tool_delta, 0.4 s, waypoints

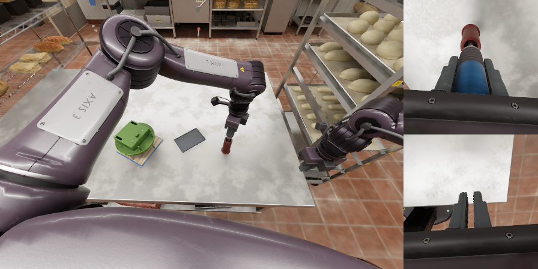R 384 533 217, 0 100 0, 100 0 0, 7. L 127 521 380, -1 100 0, 42 0 91, 34. Base. Head 10 55. Camera 696, 0 82 57, 100 0 0

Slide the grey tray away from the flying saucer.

R500500499500500500501 L500499510500500500466 B500500500 E499500
